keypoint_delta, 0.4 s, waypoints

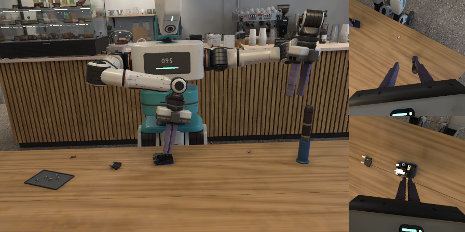R -45 492 1016, -20 97 -15, 96 22 15, 7. L 437 279 1026, -13 99 -2, 82 12 56, 56. Base. Camera 552, -1 33 95, 100 4 0

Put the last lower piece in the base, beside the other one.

R500501500506501501493498499 L530524474535493499526511512 B500500500
